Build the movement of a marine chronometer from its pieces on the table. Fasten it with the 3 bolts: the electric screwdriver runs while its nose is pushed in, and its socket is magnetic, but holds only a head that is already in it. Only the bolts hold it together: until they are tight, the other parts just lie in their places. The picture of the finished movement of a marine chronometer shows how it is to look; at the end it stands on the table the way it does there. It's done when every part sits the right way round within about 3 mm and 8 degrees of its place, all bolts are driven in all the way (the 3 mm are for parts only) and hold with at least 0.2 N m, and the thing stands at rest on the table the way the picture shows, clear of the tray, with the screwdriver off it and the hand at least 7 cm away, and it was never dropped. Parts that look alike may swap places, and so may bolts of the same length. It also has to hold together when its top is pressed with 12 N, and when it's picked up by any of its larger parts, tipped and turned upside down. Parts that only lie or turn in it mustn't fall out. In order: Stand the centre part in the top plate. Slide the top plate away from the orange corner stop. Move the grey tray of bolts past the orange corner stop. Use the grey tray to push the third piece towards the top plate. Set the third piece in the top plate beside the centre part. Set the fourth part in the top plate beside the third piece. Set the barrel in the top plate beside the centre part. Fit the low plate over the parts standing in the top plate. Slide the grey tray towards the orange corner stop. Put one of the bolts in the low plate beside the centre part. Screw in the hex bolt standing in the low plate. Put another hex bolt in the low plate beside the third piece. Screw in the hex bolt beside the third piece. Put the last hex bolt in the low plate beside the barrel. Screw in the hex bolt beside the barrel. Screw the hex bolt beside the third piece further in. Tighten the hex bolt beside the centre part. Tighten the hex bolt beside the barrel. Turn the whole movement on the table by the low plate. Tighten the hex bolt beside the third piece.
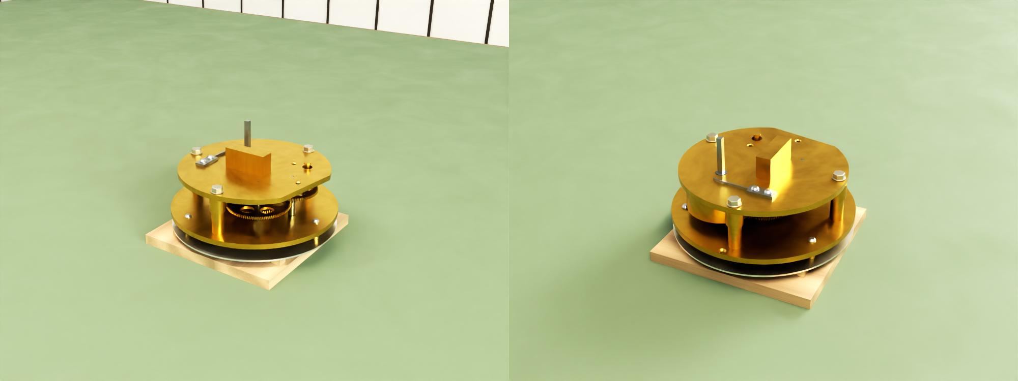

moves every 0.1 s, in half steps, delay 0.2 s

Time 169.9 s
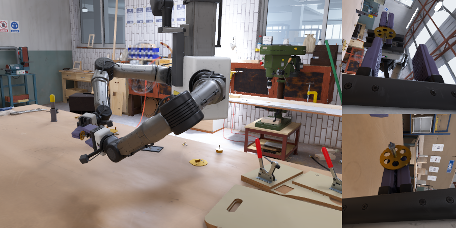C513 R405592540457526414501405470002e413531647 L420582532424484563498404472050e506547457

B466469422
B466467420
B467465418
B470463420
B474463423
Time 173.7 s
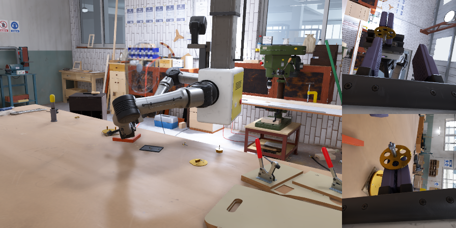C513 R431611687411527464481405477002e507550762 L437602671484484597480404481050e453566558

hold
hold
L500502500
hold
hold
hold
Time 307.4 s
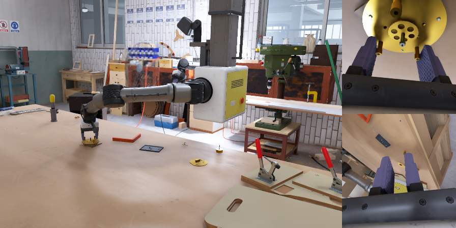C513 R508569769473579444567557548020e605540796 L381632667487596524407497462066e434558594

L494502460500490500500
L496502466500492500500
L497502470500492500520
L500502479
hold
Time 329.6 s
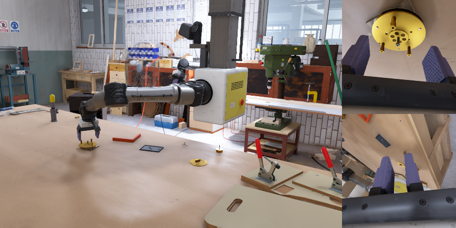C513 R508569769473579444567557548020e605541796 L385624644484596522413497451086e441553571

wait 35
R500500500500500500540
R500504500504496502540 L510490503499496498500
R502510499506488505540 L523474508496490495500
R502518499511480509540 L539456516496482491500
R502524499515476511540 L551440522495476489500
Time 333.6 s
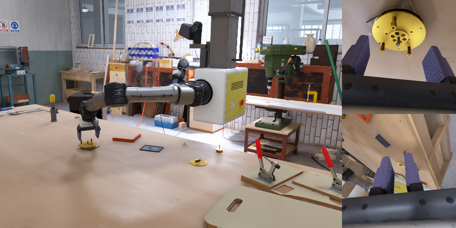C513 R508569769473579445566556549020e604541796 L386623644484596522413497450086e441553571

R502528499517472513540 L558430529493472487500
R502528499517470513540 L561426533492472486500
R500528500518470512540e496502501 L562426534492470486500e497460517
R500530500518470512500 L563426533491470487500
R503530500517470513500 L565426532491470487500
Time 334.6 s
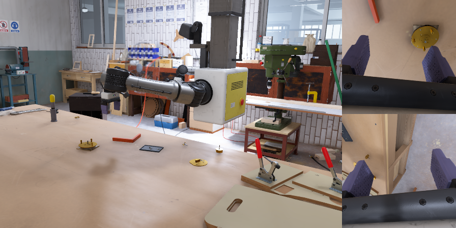C513 R510583767482589458519546587093e602545797 L417589657498600504448502414086e441536576

R503530500516468508500 L554442527490476493500
R502530499516468508500e491502501 L541456520493482493500
R499528498515468507500 L524474512495490496500
R500528500515468507500 L509490506
R500530500515466507500
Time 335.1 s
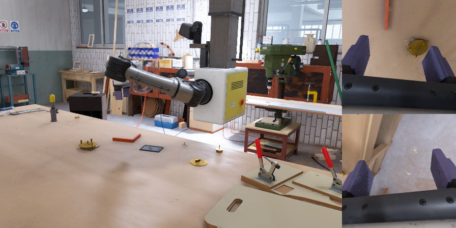C513 R511591767485593466489532594093e601547797 L432572664505600495470497405086e441525585

R502530499514466505500
R503528500514466505500
R501528502514466505500
R503528500512466503500
R504528499512466503500e490502500
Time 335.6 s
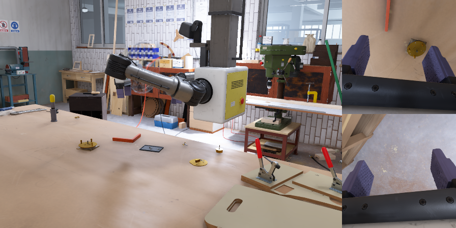C513 R512599766489596475458519589093e598549797 L433571665506600494471496404086e441524586

R504528499512466503500
R501528502512466503500
R500528500511466502500 L500498500
R502528499513464501500
R502528499513464501500
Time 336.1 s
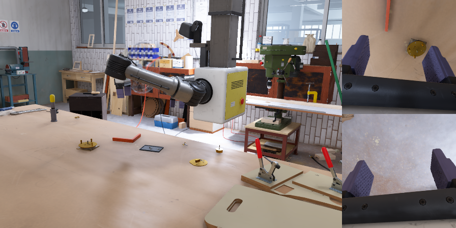C513 R513606766493598482434509575093e595550798 L433571665506600494471496404086e441524586

R502528499511466502500
R503530500510466500500
R503528500510464497500e484502499
R503528500510464497500 Le502502499
R504526499510464497500
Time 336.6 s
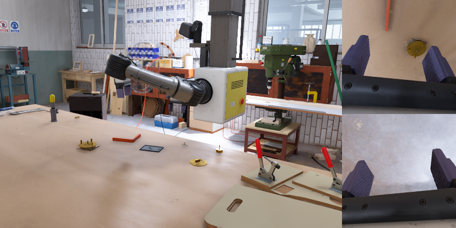C513 R514614766496600492412501547093e592553798 L433571665506600494471496404086e441524586

R503526500509466499500 L500498500
R501530502509466499500
R501524502508470497500
R502518499508476497500
R500510500504486499500
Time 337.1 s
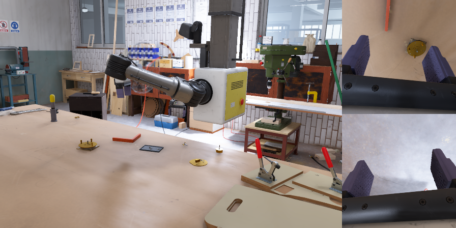C513 R515622767500600500401499516093e588554797 L433571665506600494471496404086e441524586

hold
hold
hold
hold
hold
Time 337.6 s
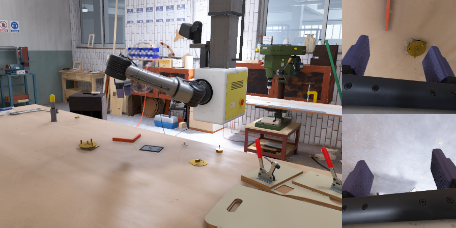C513 R516625767501600504400500504093e586555797 L433571665506600494471496404086e441524586

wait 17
B500500501
B500499505
B500498512
B500497520
B500496528
B500494536
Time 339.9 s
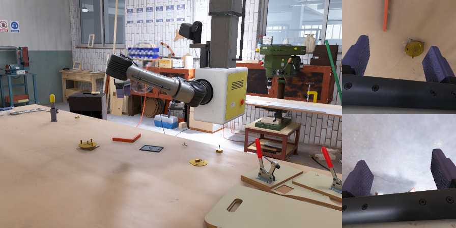C513 R513625767500600504400500502093e584555798 L433571662506600495473496404086e442524585

B500492543
B499491549
B498491555
B498489562
B498488567
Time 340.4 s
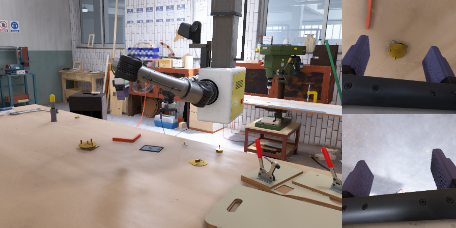C513 R499625760500600504401500487093e566555801 L435571645507600496488496401086e455524570

B496487572
B495487575
B495486579
B494485581
B492485584
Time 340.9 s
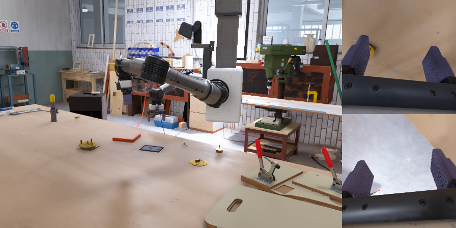C513 R478625743499600504408500462093e533555800 L447571615508600498514496401086e483524549

B490486585
B490486585
B490486585
B488488585
B488489583
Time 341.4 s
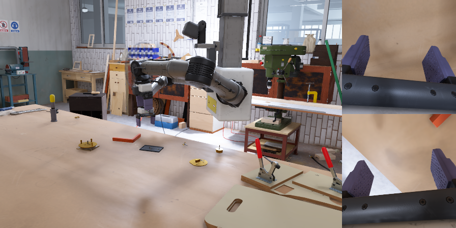C513 R463625716498600503424501435093e497555788 L472571584508600500544496410086e526524533

B488489581
B488491578
B488493574
B489494570
B490494564
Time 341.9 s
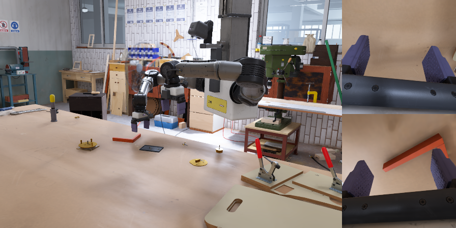C513 R458625685497600502446501416093e470555764 L506571563508600502569497427086e574524530

B490496559
B491497553
B493497547
B494498540
B495499532
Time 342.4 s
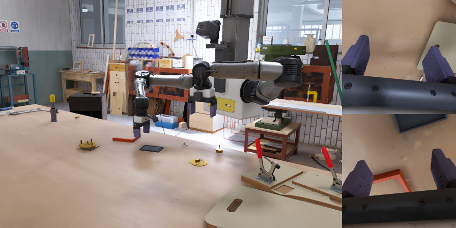C513 R462625661497600502466500406093e455555740 L536571552507600504583496444086e611524536

R500500500 B496499524
B497500517
B499500509
hold
hold
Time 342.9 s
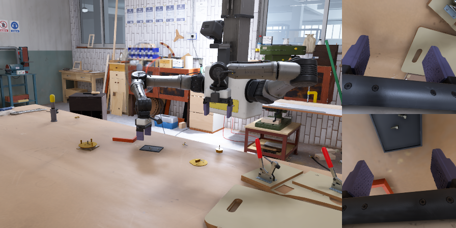C513 R466625651496600501475500403093e451555726 L549571550507600505588496452086e628524541

hold
hold
hold
hold
hold
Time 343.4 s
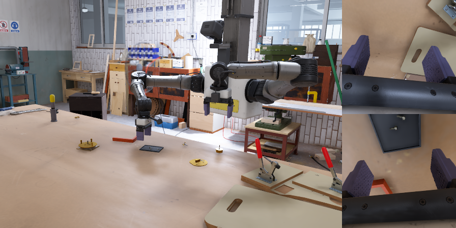C513 R466625651496600501476500403093e451555726 L550571549507600505588496453086e628524541

hold
hold
hold
hold
hold
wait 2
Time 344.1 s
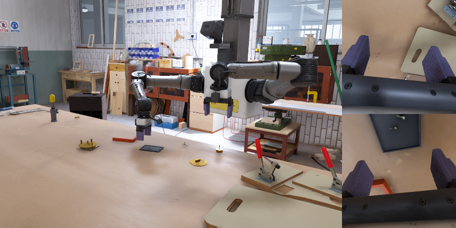C513 R466625651496600501476500403093e451555726 L550571549507600505588496453086e628524541

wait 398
R501502499
R513512495
R522524491
R531534487
R533538484
R533536487500498500500
R531532490
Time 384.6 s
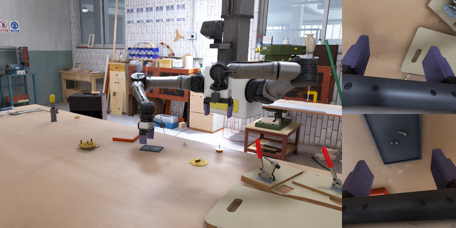C513 R471630648496600501476500403093e450557722 L550571549507600505588496453086e628524541

R520524494
R510518495
R501512499
R500512500
R500512500
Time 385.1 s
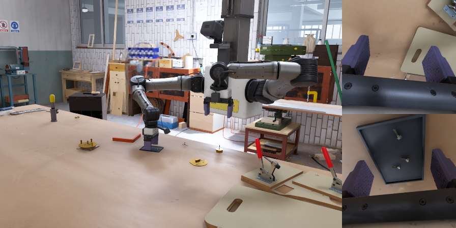C513 R476637646496600501477500403093e450561717 L550571549507600505588496453086e628524541

R500512500
hold
R500502500
R500500500500500500460
R500500500500500500460
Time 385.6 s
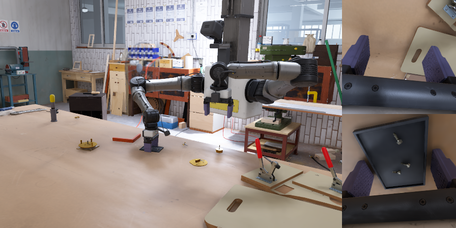C513 R476640646496600501476500403093e450563716 L550571549507600505588496453086e628524541

R500500500500500500460
hold
R500500500500500500460
R500500500500500500460
R500500500500500500490
R500500500500500500490
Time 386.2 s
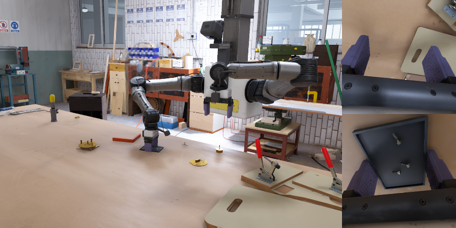C513 R476640646496600501476500403078e450563716 L550571549507600505588496453086e628524541

R500500500500500500490
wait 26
R500494500
R500488500
R500480500
R499476499
R497472500
R500474500
R500482500
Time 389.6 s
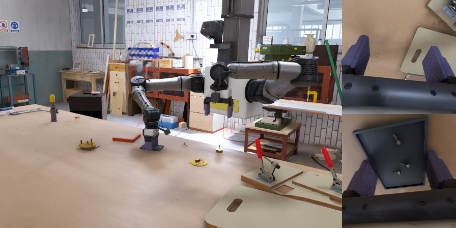C513 R476637646496600501476500403078e450562717 L550571549507600505588496453086e628524541

Re500492497
hold
hold
hold
hold
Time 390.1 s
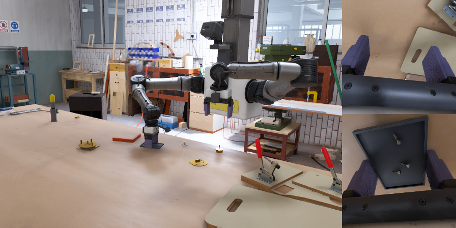C513 R476635647496600501476500403078e450560717 L550571549507600505588496453086e628525542

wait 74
R494488503
R491482510
R484474518500502500500
R478466524
R470458530500504500500
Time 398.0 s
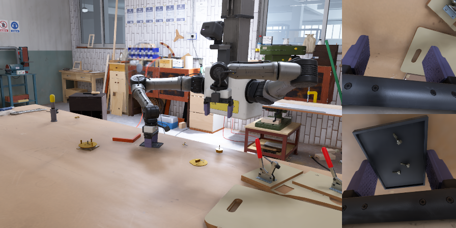C513 R476633647497600501476500403078e450559719 L550571549507600505588496453086e628525542

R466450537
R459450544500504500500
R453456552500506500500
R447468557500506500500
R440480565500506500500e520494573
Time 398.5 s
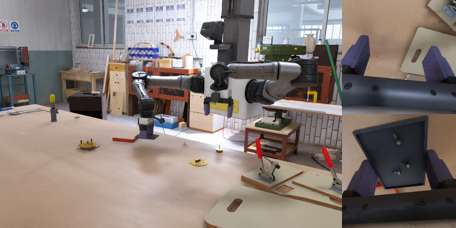C513 R469625655497600501474501403078e451555732 L550571549507600505588496453086e628525542

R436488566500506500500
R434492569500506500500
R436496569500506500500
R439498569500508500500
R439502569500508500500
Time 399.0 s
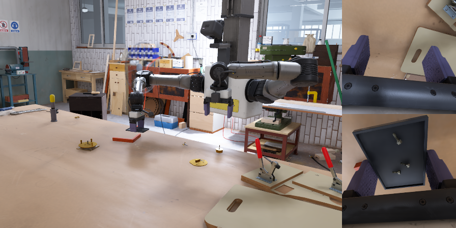C513 R454619671497600502469501405078e457554751 L550571549507600505588496453086e628524541

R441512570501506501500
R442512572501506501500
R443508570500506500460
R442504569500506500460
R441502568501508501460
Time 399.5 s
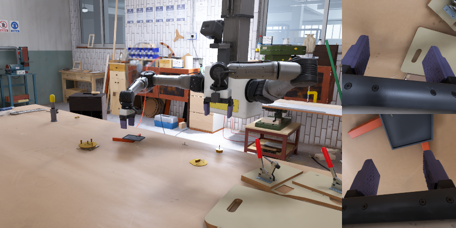C513 R438620690497600502463500407071e464556764 L550571549507600505588496453086e628524541

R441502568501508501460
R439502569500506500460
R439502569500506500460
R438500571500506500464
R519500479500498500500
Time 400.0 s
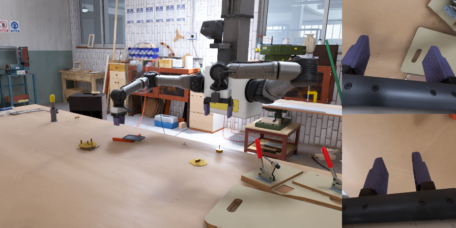C513 R423621708497600502457501410040e468557771 L550571549507600505588496453086e628524541

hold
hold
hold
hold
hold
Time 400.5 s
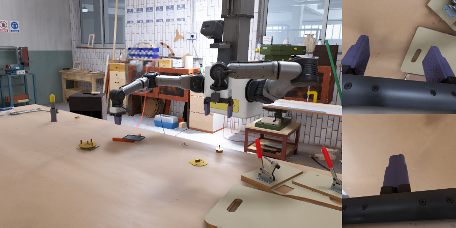C513 R420622711498600502457501410000e468558771 L550571549507600504588496453086e628524541

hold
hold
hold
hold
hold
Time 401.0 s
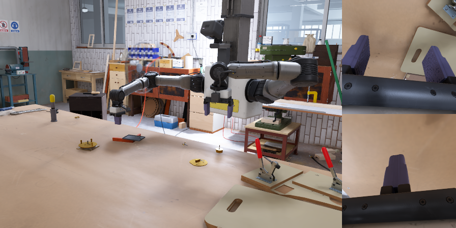C513 R420622711498600502457501410000e468558771 L550571549507600505588496453086e628524541

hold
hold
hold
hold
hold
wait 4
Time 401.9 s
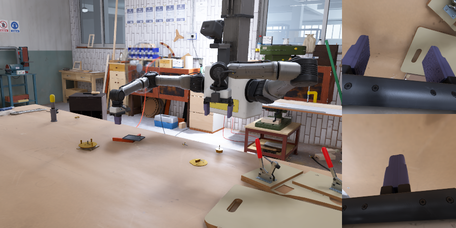C513 R420622711498600502457501410000e468558771 L550571549507600505588496453086e628524541

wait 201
R504498493500498500540
R513496477500494500540
R524492457500490500540
R534490439500488500540
R540488430500486500540
R541488429500486500540
R543488433500488500540e479490464
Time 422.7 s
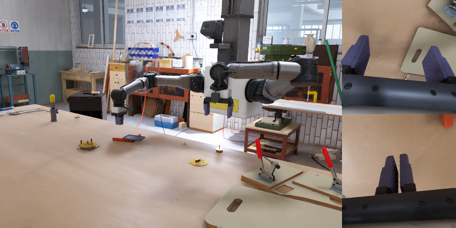C513 R423620705497600502461501408008e466558768 L550571549507600505588496453086e628524541

R539492443500492500540
R535498453500496500540
R532504462500498500540
R526502472500500500536
R515502484
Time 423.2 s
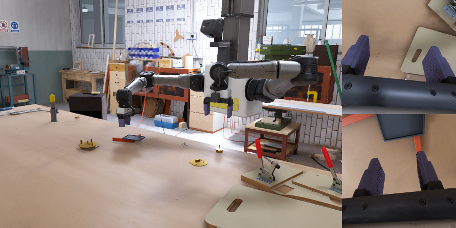C513 R434618688497600502471501404053e461556760 L550571549507600505588496453086e628523541

hold
hold
hold
hold
hold
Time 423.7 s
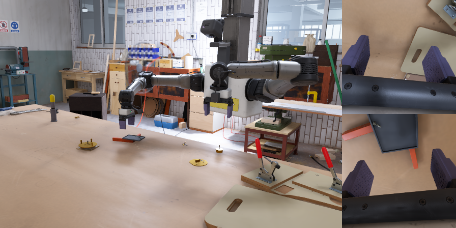C513 R438618683497600502471501404093e460557758 L550571549507600505588496453086e628523541

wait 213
R501502499
R513514495
R525528490
R534540490
R536544490
R534542490
